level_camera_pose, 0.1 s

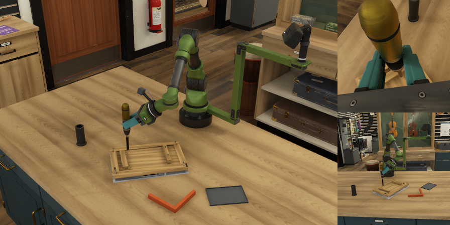R -166 853 1394, -80 57 18, 22 -1 98, 31. Camera 1051, 0 50 87, 100 0 0
R458713599420557518522499598031

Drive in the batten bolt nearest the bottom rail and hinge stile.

R460713599420557518521499598000
